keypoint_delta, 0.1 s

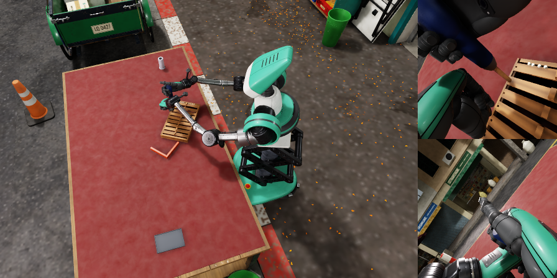R -294 1366 1275, -34 -4 -94, -94 -1 34, 0, tips 67 95 80, 22 48 83, 5 43 81, -11 40 74, -29 47 77. L -290 1516 1272, 0 100 0, 64 0 -77, 0, tips 21 -44 81, 17 -48 125, 7 -43 74, -10 -40 66, -22 -39 59. Base. Camera 1579, -1 83 56, 100 2 0

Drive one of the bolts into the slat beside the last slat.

R500505500499498499499498499t498502500i500500495m500501495r500501497l500499499 L499501500504499497498499504t500500500i500499500m500500500r500500500l501500500 B500500500
